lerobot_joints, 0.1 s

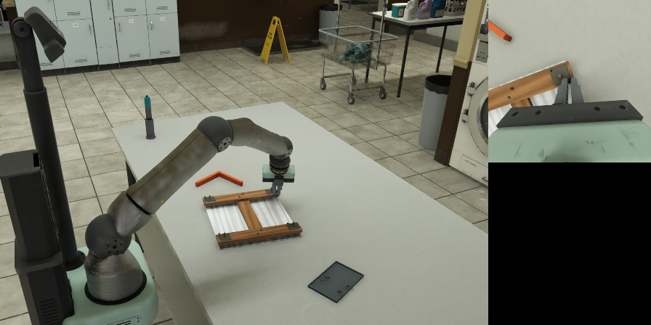R joints -6 51 21 74 -2 45 -47, 666 268 42, 11 31 -94, 92 -40 -2, 6. Torso joints 404. Base. Camera -37 -1059 919, 35 82 -45, 92 -39 0
{"j1.pos": -6.1, "j2.pos": 50.5, "j3.pos": 21.1, "j4.pos": 74.2, "j5.pos": -1.7, "j6.pos": 45.2, "j7.pos": -47.3, "grip.pos": 6, "t1.pos": 404.5, "forward.pos": 0.0, "left.pos": 0.0, "turn_left.pos": 0.0}

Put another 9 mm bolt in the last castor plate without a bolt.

{"j1.pos": -6.1, "j2.pos": 50.7, "j3.pos": 21.0, "j4.pos": 74.2, "j5.pos": -1.7, "j6.pos": 45.0, "j7.pos": -47.3, "grip.pos": 0, "t1.pos": 404.3, "forward.pos": 0.0, "left.pos": 0.0, "turn_left.pos": 0.0}
